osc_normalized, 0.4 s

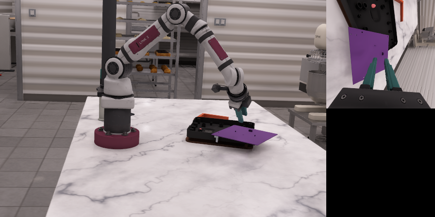R 464 -58 129, 36 62 -70, 52 48 70, 21. Camera -8 -1574 498, 11 97 -22, 99 -10 5

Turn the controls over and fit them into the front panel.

[0.135, 0.148, 0.003, -0.309, 0.331, 0.054, 0.46]
